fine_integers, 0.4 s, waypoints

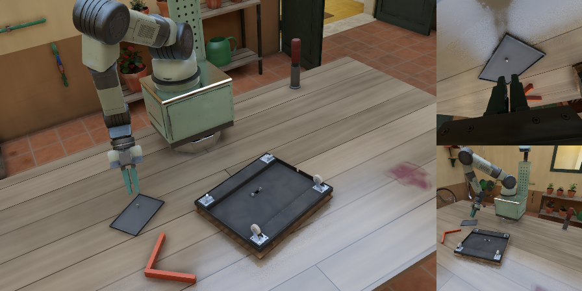R 228 -303 68, 53 -14 -84, 25 97 -1, 10. Camera 1191 -469 869, -73 35 -58, 48 87 -9
22751,-30328,6775,3230,25494,-1028,1029

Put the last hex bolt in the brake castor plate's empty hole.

22959,-30475,2169,2464,22509,-1111,1028
